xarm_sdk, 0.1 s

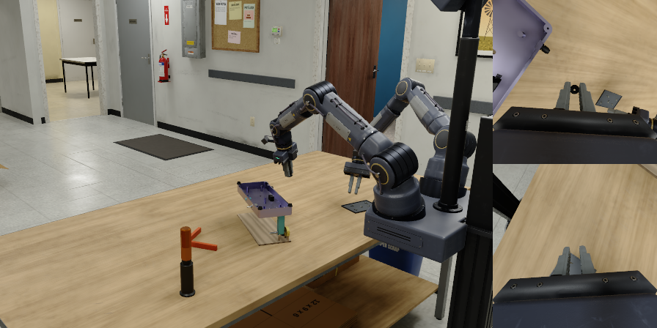R 474 -214 95, -20 54 -82, 92 40 4, 16. L 630 29 193, 7 -33 -94, 14 -93 33, 15. Base. Camera -645 1482 793, 70 -66 -28, -69 -73 1
right.set_servo_cartesian([473.7, -214.0, 95.1, 177.1, -35.2, 115.2])
right.set_gripper_position(126)
left.set_servo_cartesian([630.2, 28.9, 192.7, 160.5, -0.9, 8.7])
left.set_gripper_position(114)
base.move(0.0, 0.0, 0.0)

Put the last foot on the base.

right.set_servo_cartesian([474.4, -239.0, 82.5, 172.6, -21.5, 130.0])
right.set_gripper_position(103)
left.set_servo_cartesian([664.1, 47.4, 194.1, 166.2, -9.5, 2.1])
left.set_gripper_position(93)
